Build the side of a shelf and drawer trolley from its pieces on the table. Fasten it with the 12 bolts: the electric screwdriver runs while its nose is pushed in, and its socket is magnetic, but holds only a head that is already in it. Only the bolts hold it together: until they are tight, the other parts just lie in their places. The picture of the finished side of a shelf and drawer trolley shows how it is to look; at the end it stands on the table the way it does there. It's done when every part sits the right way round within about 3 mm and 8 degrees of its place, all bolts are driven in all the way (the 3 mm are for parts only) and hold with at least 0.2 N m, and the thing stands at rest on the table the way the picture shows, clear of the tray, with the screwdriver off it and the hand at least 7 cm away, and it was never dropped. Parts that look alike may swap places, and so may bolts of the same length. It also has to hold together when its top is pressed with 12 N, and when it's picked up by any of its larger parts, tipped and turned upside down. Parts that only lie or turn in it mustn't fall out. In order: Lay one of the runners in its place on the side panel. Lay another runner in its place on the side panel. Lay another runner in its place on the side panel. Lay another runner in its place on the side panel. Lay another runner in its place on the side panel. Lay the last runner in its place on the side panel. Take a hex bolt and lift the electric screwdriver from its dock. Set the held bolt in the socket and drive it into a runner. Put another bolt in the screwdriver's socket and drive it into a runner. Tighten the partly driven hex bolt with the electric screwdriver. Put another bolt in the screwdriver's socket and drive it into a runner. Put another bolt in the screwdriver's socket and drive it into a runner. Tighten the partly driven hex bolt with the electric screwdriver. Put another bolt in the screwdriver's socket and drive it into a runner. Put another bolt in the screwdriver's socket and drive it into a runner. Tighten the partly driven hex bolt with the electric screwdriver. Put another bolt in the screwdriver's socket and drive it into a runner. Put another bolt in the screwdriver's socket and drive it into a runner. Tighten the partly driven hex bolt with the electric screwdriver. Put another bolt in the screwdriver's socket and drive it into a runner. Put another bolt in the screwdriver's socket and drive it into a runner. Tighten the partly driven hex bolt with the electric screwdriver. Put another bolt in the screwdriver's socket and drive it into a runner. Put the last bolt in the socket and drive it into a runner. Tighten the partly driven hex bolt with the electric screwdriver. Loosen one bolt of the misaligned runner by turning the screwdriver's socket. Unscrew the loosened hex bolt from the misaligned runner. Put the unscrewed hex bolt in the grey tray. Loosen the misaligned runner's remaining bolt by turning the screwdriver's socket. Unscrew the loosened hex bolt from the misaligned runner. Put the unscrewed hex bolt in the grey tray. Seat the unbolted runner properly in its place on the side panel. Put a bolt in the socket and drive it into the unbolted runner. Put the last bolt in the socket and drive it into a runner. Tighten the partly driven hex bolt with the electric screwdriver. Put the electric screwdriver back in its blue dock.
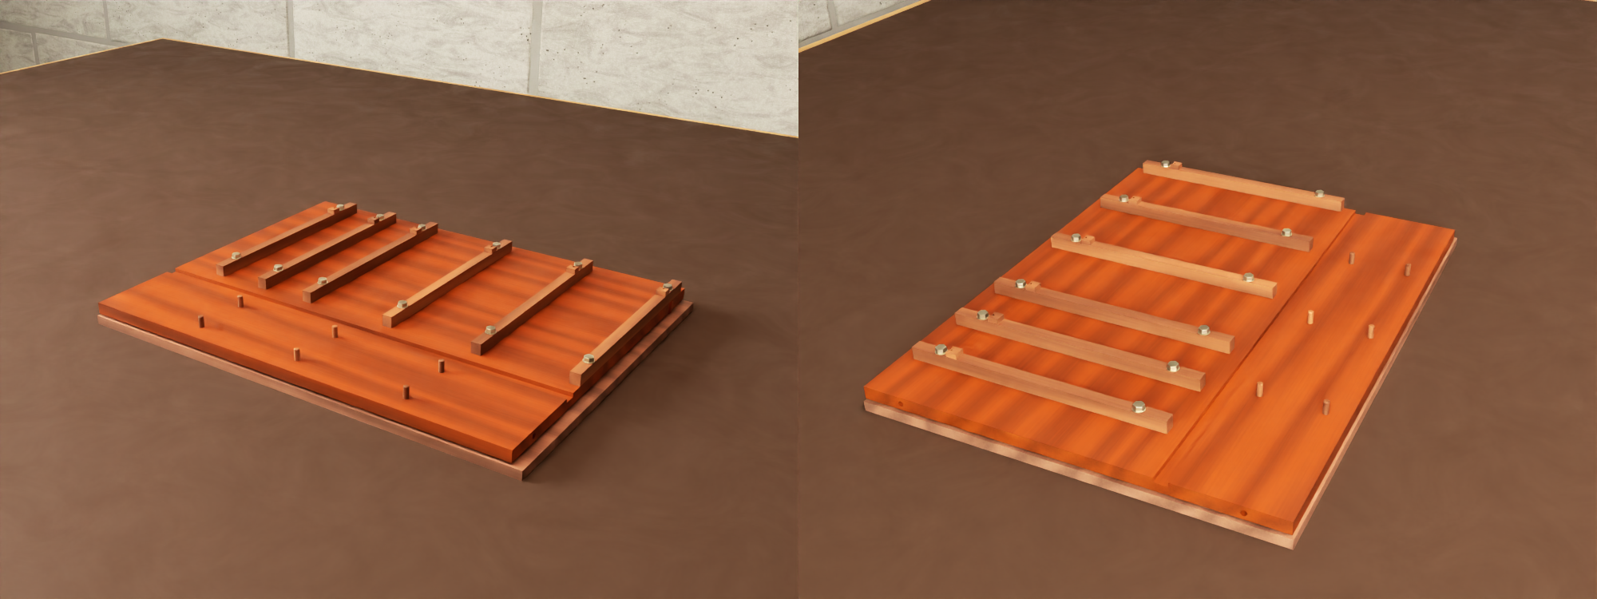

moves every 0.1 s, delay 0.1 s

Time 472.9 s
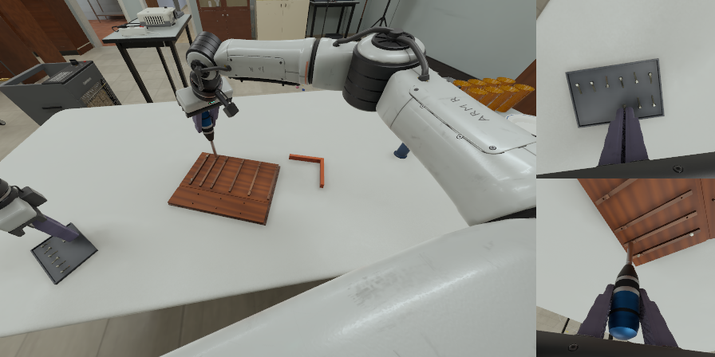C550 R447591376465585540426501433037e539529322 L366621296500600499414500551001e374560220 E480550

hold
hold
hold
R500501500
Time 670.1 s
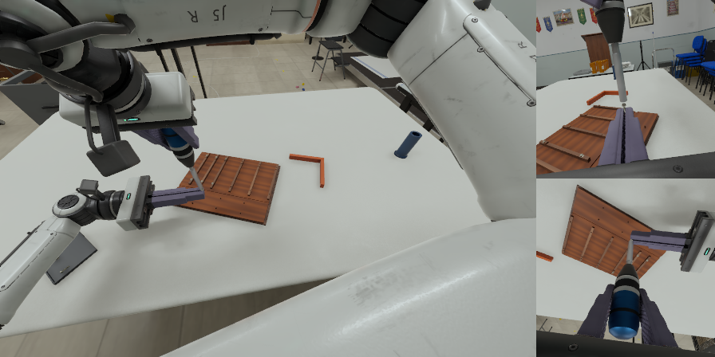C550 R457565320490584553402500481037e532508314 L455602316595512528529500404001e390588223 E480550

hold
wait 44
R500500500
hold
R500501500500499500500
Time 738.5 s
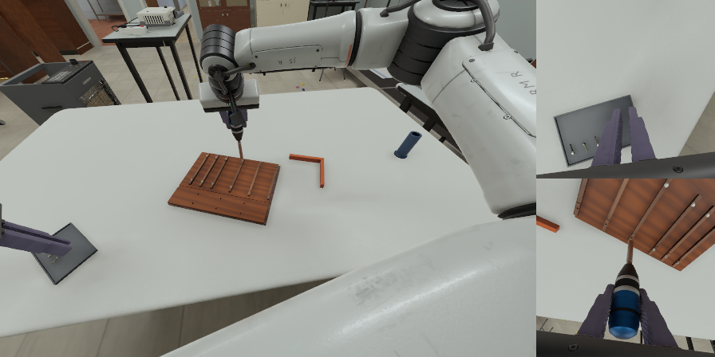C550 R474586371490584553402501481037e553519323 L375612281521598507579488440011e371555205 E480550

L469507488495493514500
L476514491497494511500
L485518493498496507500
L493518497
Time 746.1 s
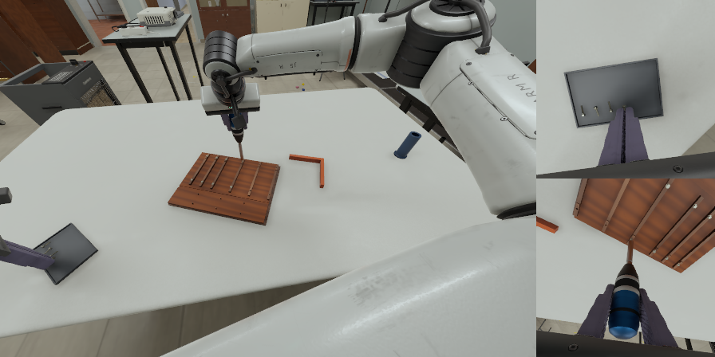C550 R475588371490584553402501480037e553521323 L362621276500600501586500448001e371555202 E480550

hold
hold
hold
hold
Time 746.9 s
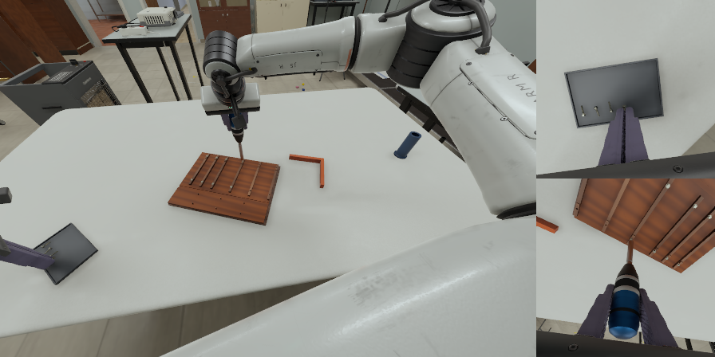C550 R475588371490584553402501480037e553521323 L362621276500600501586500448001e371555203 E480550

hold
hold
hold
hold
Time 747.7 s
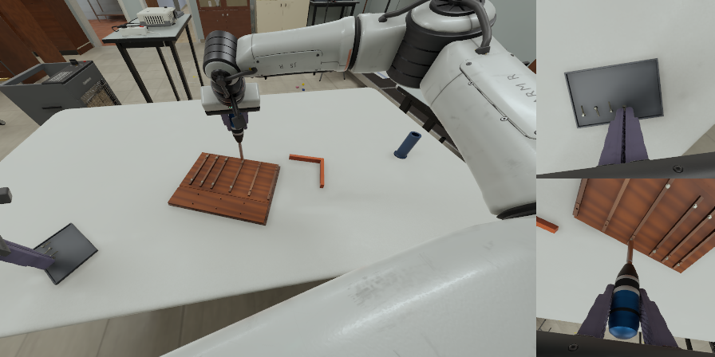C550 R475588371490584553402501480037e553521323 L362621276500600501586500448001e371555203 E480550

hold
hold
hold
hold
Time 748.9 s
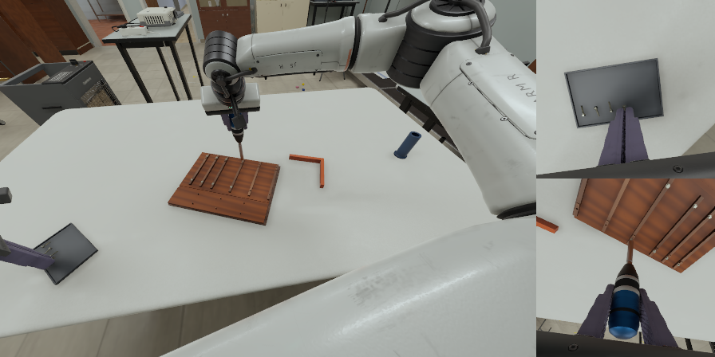C550 R475588371490584553402501480037e553521323 L362621276500600501586500448001e371555202 E480550

hold
hold
hold
hold
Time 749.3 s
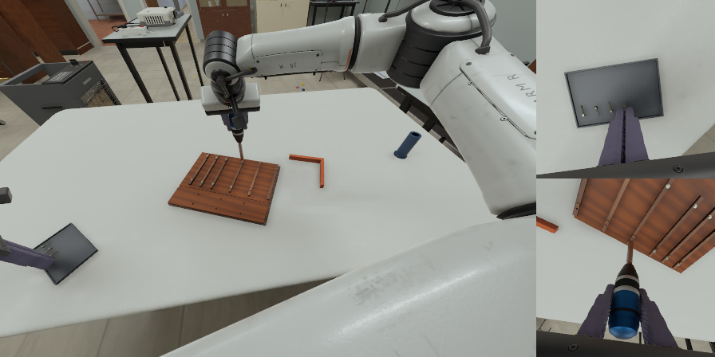C550 R475588371490584553402501480037e553521323 L362621276500600501586500448001e371555202 E480550

hold
hold
hold
hold
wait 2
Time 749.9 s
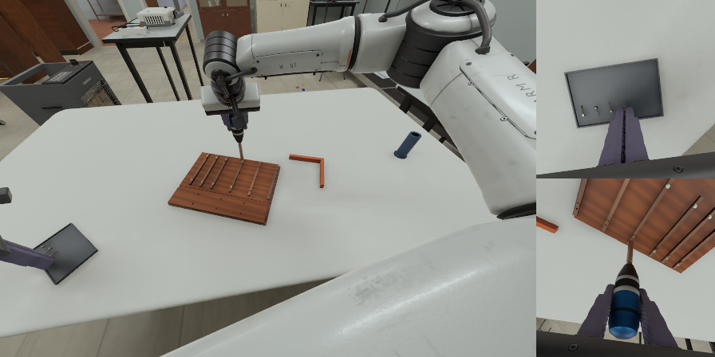C550 R475588371490584553402501480037e553521323 L362621276500600501586500448001e371555202 E480550

hold
hold
hold
hold
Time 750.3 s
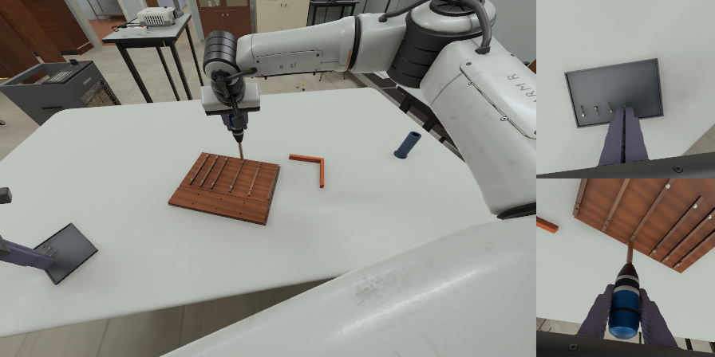C550 R475588371490584553402501480037e553521323 L362621276500600501586500448001e371555203 E480550

hold
hold
R500500499
R500502499
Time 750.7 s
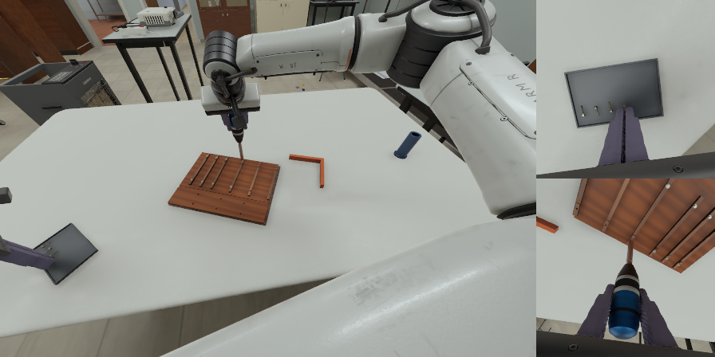C550 R475588371490584553402501480037e553521323 L362621276500600501586500448001e371555203 E480550

R500503499
R500503499
hold
R499500501
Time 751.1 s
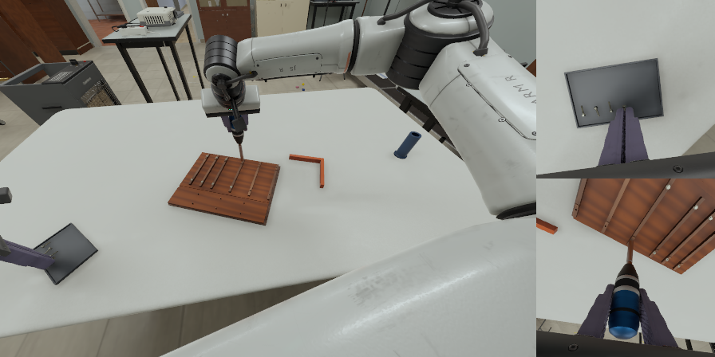C550 R475590371490584553402501480037e553521323 L362621276500600501586500448001e371555203 E480550

R500500501
R502500501
R502500499
R501500497
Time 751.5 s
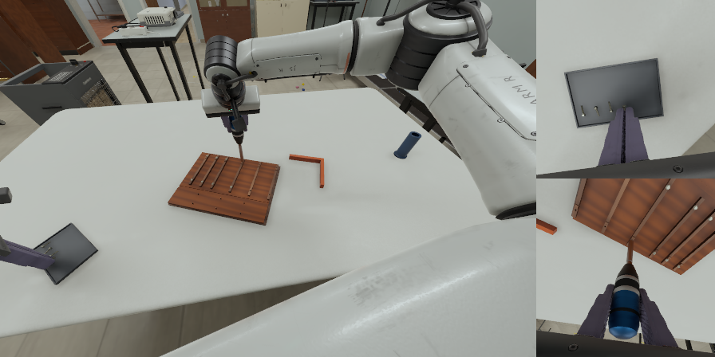C550 R475590371490584553402501480037e553521323 L362621276500600501586500448001e371555203 E480550

R499500498
R497500501
R498500502
R501500503
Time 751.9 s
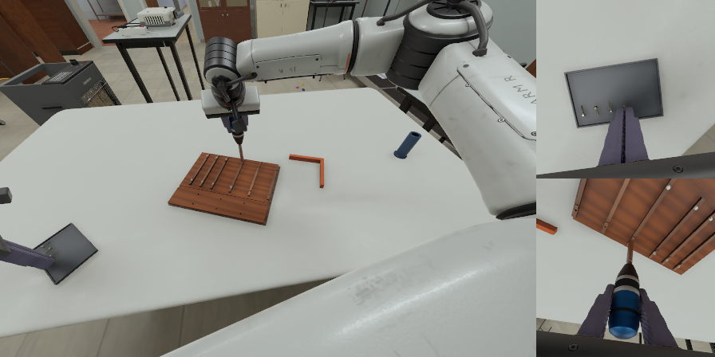C550 R474590371490584553402501480037e553521323 L362621276500600501586500448001e371555203 E480550

R502500502
R502500499
hold
hold
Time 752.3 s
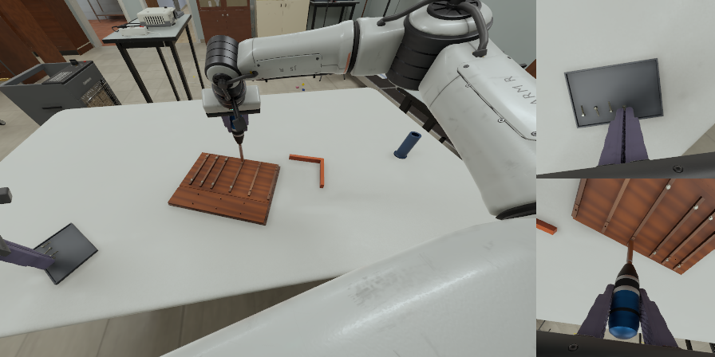C550 R475590371489584553402500480037e553521323 L362621276500600501586500448001e371555203 E480550

R500500500
hold
R500500500500500500500
hold
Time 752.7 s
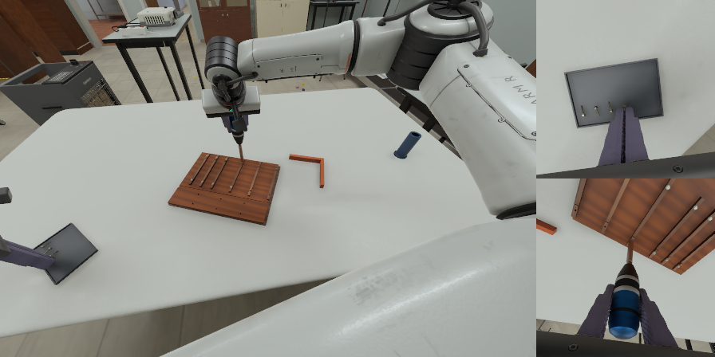C550 R475590371489584553402500480037e553521323 L362621276500600501586500448001e371555203 E480550

hold
hold
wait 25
L500499500
R500502500 L500492501
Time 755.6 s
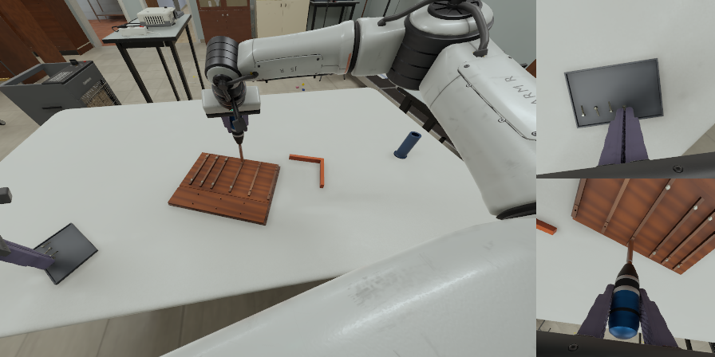C550 R475590371489584553402500480037e553521323 L362621276500600501586500448001e371555203 E480550

R500504500 L502483502501500500500
R500506500 L510475504502501497500
R500506500 L519473508504502493500
R500506500 L530481512507504489500
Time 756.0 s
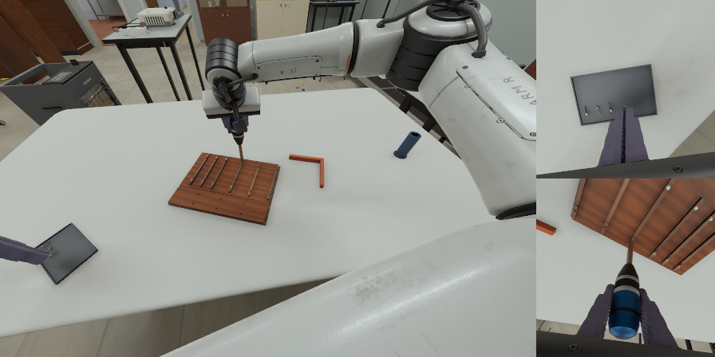C550 R475591371489584553402500480037e553522323 L365613278503600504585499447001e370553203 E480550

R500506501 L537492515510505487500
L540498516511504486500
L541498517511504486500
L542497518511505486500
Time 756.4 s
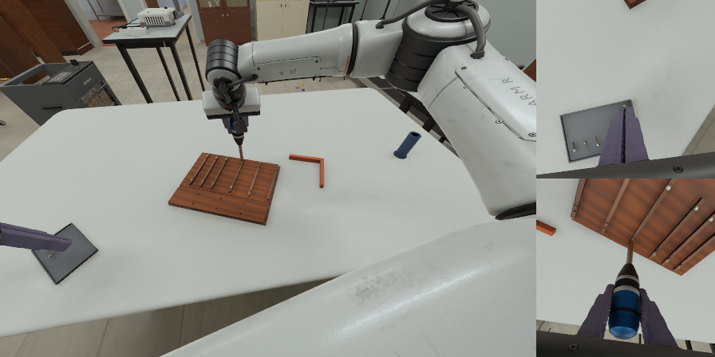C550 R475591371489584553402500480037e553522324 L381609284522596518581492441001e370553200 E480550

R500506500 L542496518512505486500
L542497518512504486500
L541497517512504486500
L541496517512504487500
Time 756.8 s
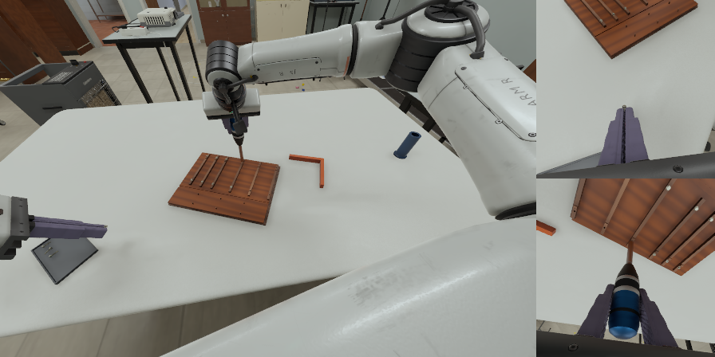C550 R475591371489584553402500480037e553522324 L399608292543585532574488434001e371555198 E480550

L541495517513504487500e501505498
L541495517513503487500
L540494517513503487500
L540495516513503488500
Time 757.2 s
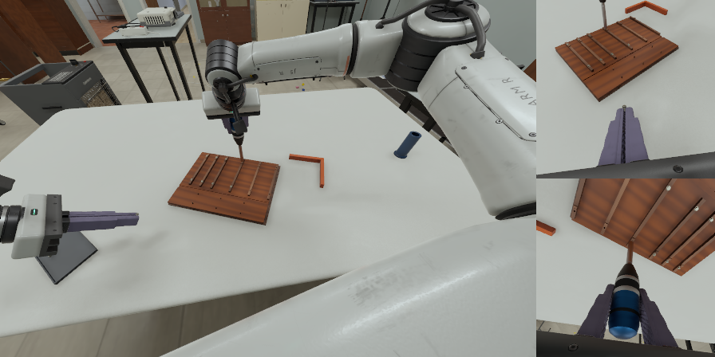C550 R475591371489584553402500480037e553522323 L417606300559567544568488428001e372558197 E480550

L539495516513503488500
L538495516513502488500
L537495516514502488500
L537494514514502488500
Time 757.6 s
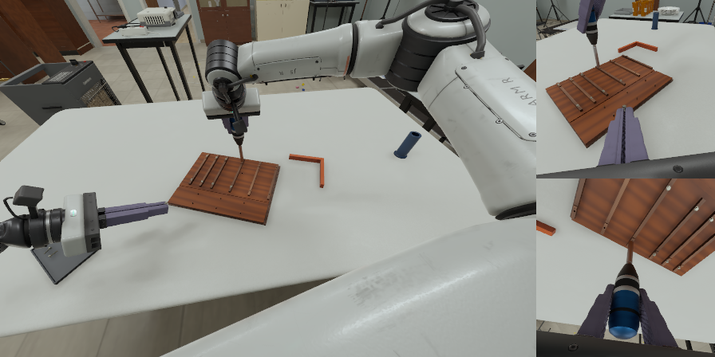C550 R475591371489584553402500480037e553522323 L434604307572545553563492423001e374566199 E480550

L536494514513502488500
L534494514512501489500
L530495513511500490500
R500505500 L522496509509500493500
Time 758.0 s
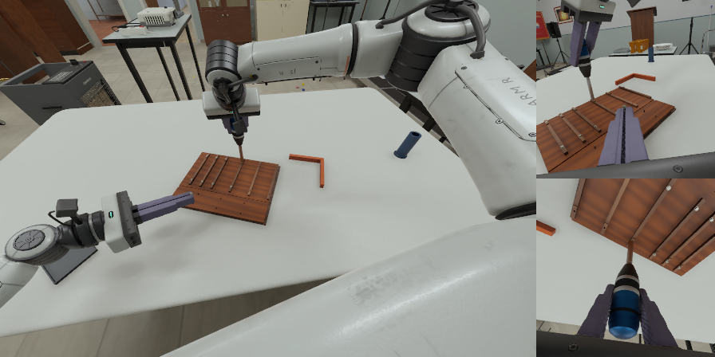C550 R475591371489584553402500480037e553522323 L450602314579521558560498420001e381581203 E480550

L514497507506500495500
L507499503
R500505500
hold
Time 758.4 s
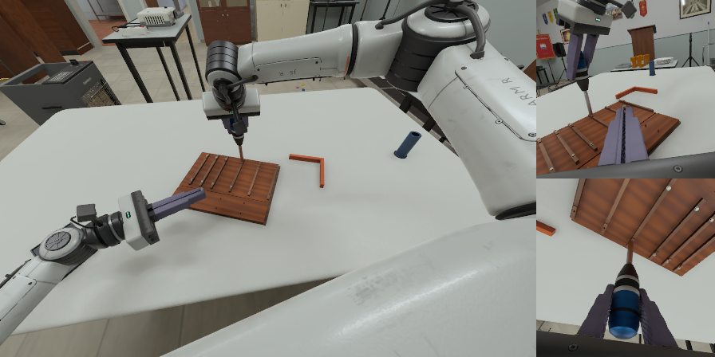C550 R475591371489584553402500480037e553522323 L455601316580511559560500420001e387589205 E480550

R500506501
hold
hold
hold
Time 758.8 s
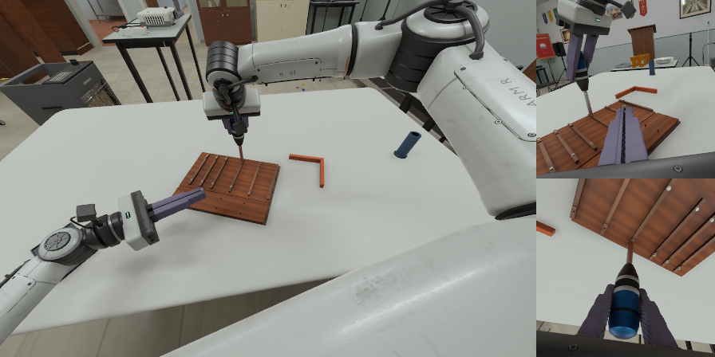C550 R475591371489584553402500480037e553522324 L455601316580512559560500420001e387588205 E480550

hold
hold
hold
hold
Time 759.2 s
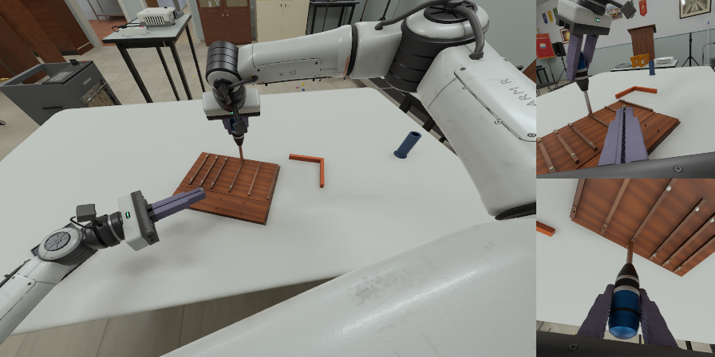C550 R475592371489584553402500480037e553522324 L455601316580512559560500420001e387588205 E480550

R500505500
hold
hold
R500505500
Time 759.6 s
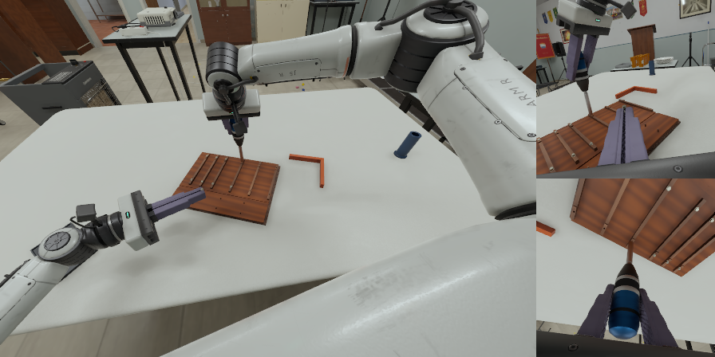C550 R475592371489584553402500480037e553522324 L455601316580512559560500420001e387588205 E480550

hold
hold
hold
R500505500
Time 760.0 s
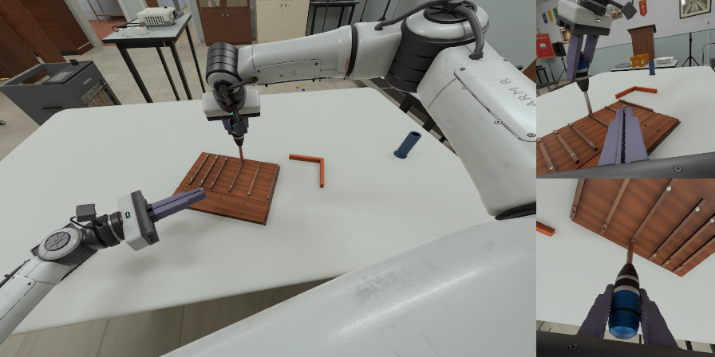C550 R475592371489584553402500480037e553522324 L455601316580512559560500420001e387588205 E480550

hold
hold
hold
hold
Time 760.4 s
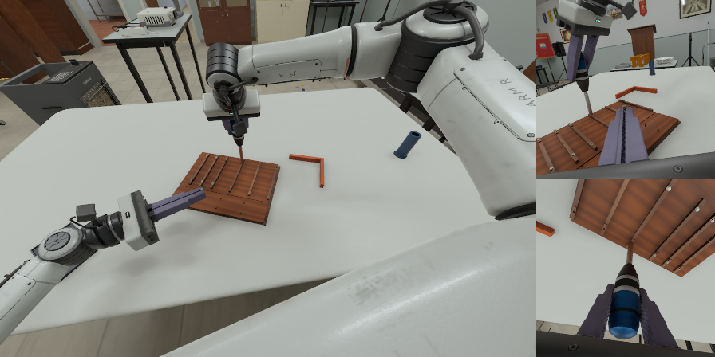C550 R475592371489584553402500480037e553522324 L455601316580512559560500420001e387588205 E480550

hold
hold
hold
hold
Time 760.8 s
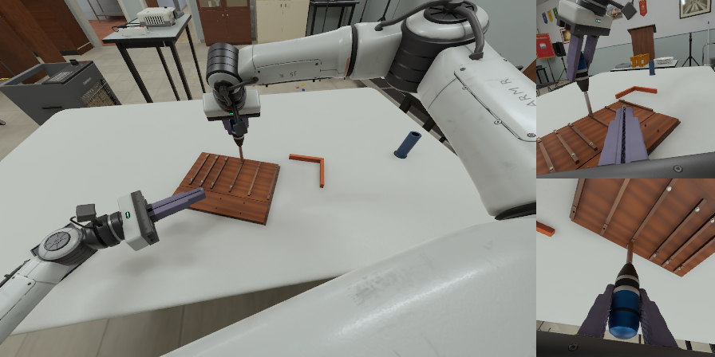C550 R475592371489584553402500480037e553522324 L455601316580512559560500420001e387588205 E480550

L500500501
hold
hold
hold
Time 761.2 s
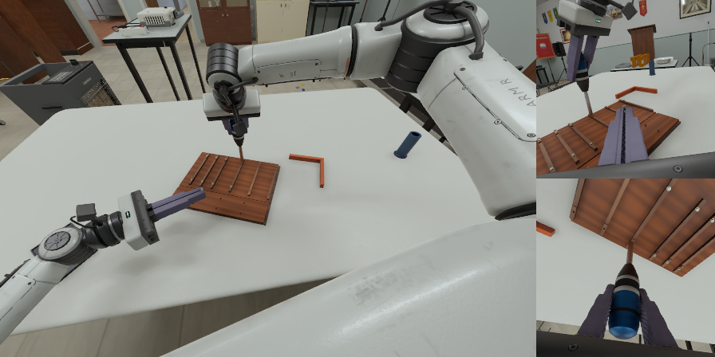C550 R475592371489584553402500480037e553522324 L455601316580512559560500420001e387588205 E480550

hold
hold
hold
hold
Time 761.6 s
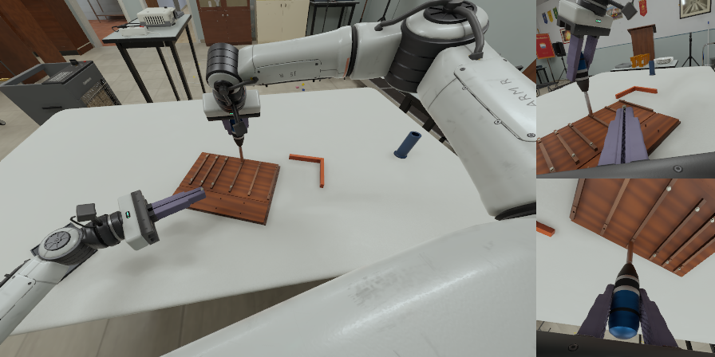C550 R475592371489584553402500480037e553522324 L455601316580512559560500420001e387588205 E480550

hold
hold
hold
hold
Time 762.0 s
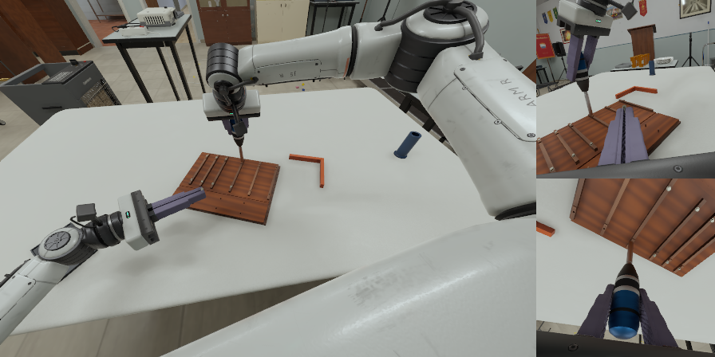C550 R475592371489584553402500480037e553522324 L455601316580512559560500420001e387588205 E480550

hold
hold
hold
hold
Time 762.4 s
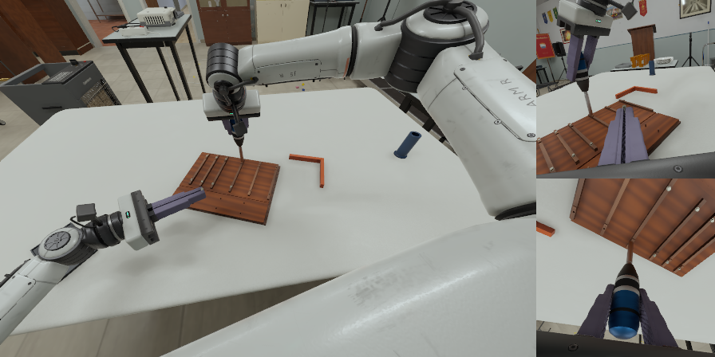C550 R475592371489584553402500480037e553522324 L455601316580512559560500420001e387588205 E480550

hold
hold
hold
hold
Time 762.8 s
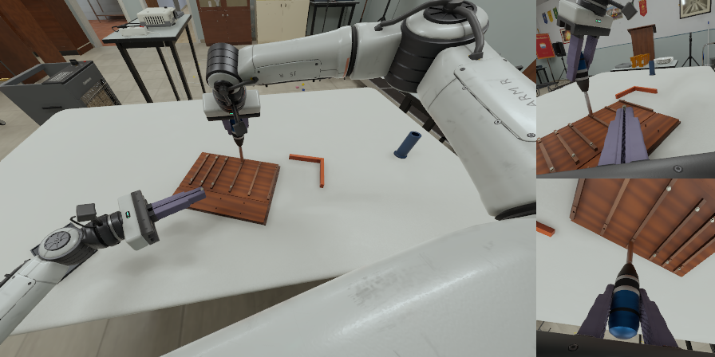C550 R475592371489584553402500480037e553522324 L455601316580512559560500420001e387588205 E480550

hold
hold
hold
hold
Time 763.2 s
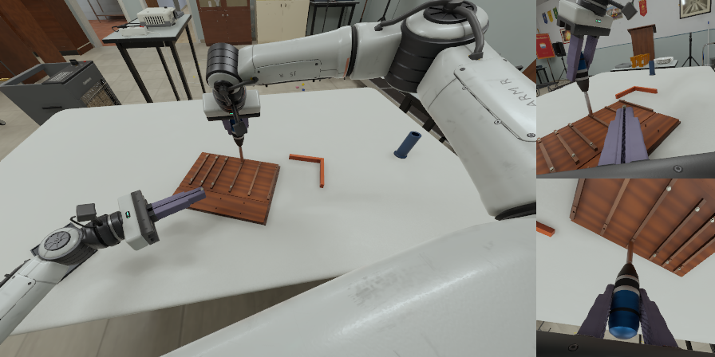C550 R475592371489584553402500480037e553522324 L455601316580512559560500420001e387588205 E480550

hold
hold
hold
hold
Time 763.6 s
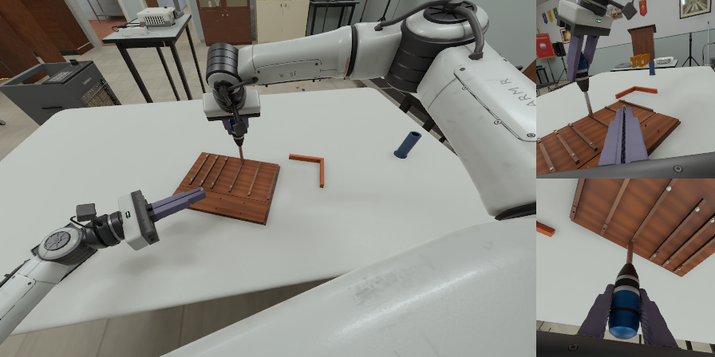C550 R475592371489584553402500480037e553522324 L455601316580512559560500420001e387588205 E480550

hold
hold
hold
hold
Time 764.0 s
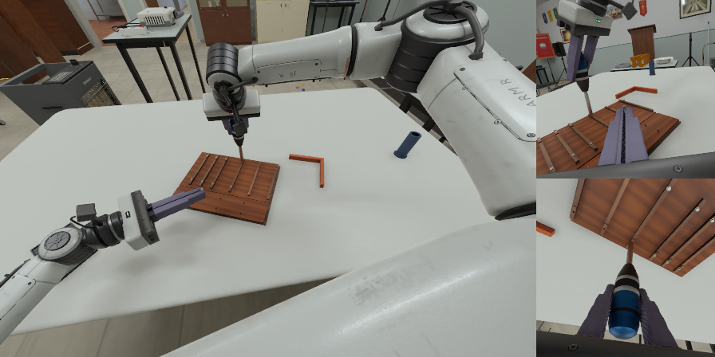C550 R475592371489584553402500480037e553522324 L455601316580512559560500420001e387588205 E480550

hold
hold
hold
hold
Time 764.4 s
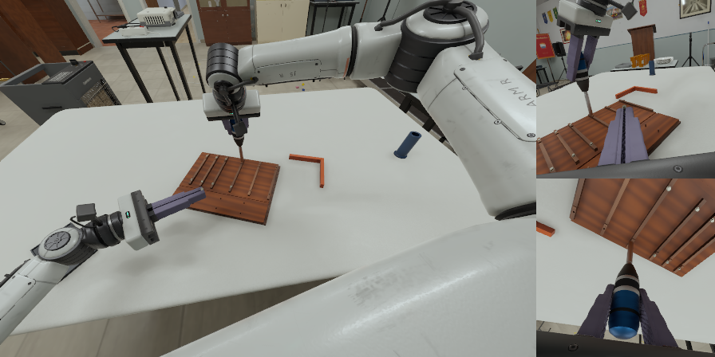C550 R475592371489584553402500480037e553522324 L455601316580512559560500420001e387588205 E480550

hold
hold
hold
hold
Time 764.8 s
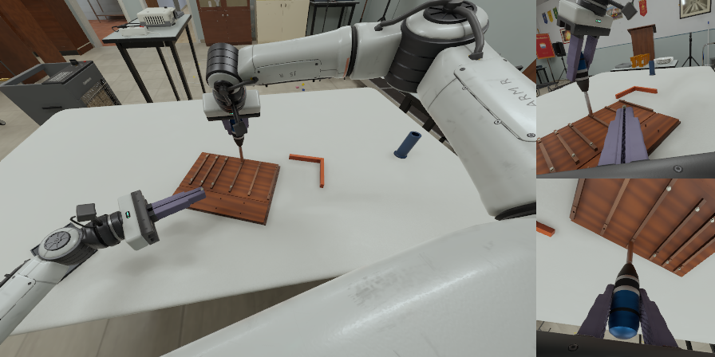C550 R475592371489584553402500480037e553522324 L455601316580512559560500420001e387588205 E480550

hold
hold
hold
hold
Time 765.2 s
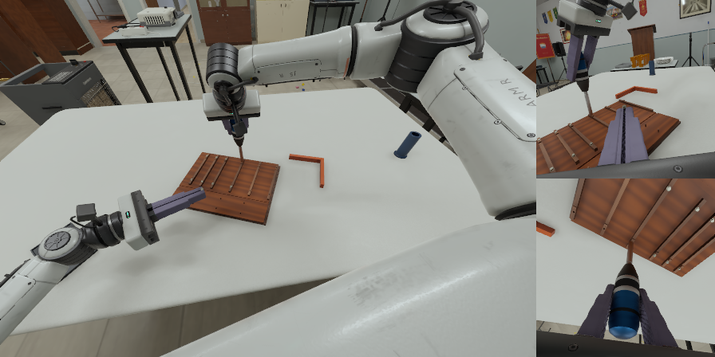C550 R475592371489584553402500480037e553522324 L455601316580512559560500420001e387588205 E480550

hold
hold
hold
hold
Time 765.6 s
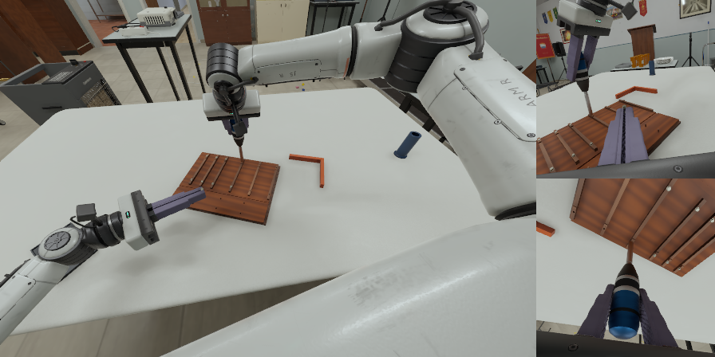C550 R475592371489584553402500480037e553522324 L455601316580512559560500420001e387588205 E480550

hold
hold
R499502497503500499500e497496499
R498499492508500498500
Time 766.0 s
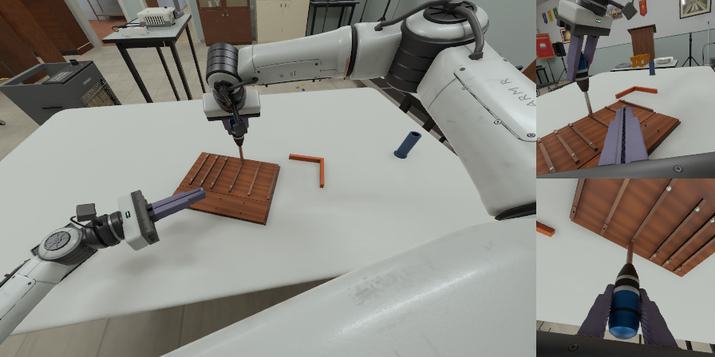C550 R475592371490584554402501480037e553522323 L455601316580512559560500420001e387588205 E480550

R497499487512500497500
R497501486514500497500
R496502486514500497500
R496502486514500497500
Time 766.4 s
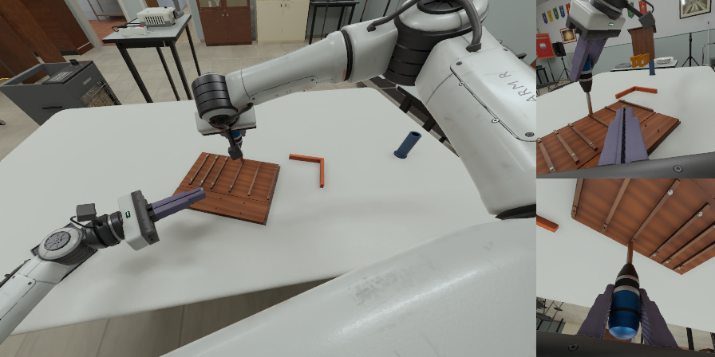C550 R473591365492572569402508481037e549519322 L455601316580512559560500420001e387588205 E480550

R496502488513500497500
R497501490511500498500
R499496495507500499500
R500490499
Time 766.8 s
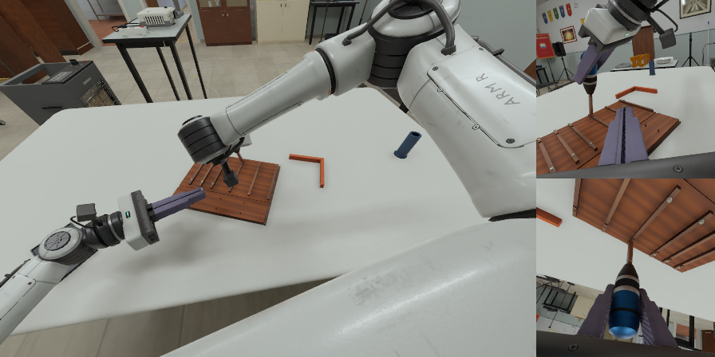C550 R472591360495559581403515483037e542519321 L455601316580512559560500420001e387588205 E480550

R499487496498499500500
R497491488493497501500
R495493482489495502500
R495494479487494502500
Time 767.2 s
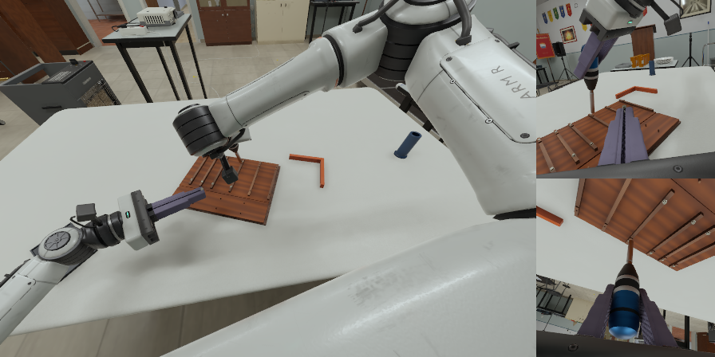C550 R472588356492564576403513479037e543517320 L455601316580512559560500420001e387588205 E480550

R494493477486494502500
R493492476485494502500
R494494479487494502500
R496499483489495502500
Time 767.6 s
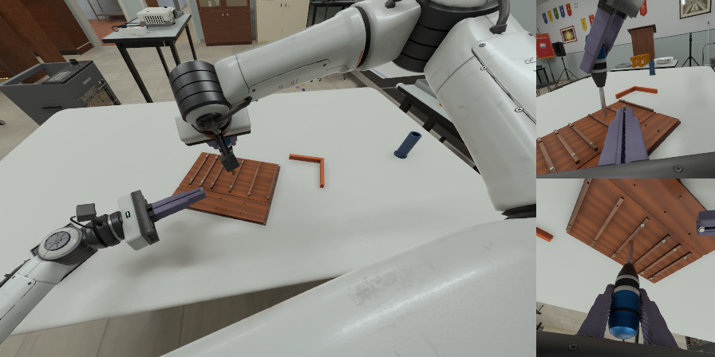C550 R469585346484579559405504468037e550514321 L455601316580512559560500420001e387588205 E480550

R497507489493497501500
R498512495497499500500
R499510498
hold
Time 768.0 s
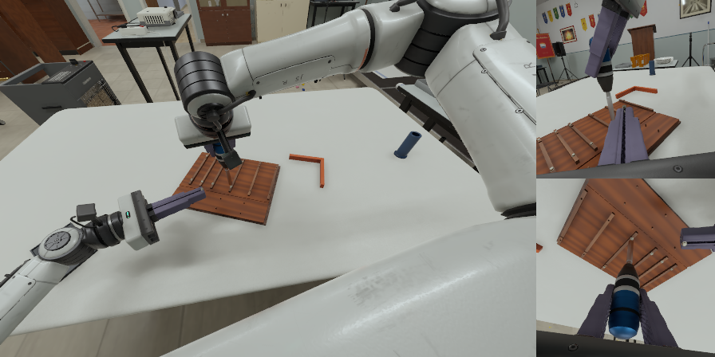C550 R468588342481584551407501464037e552516322 L455602316580512559560500420001e387588205 E480550

hold
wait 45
R500500499
R500502499
R500503499
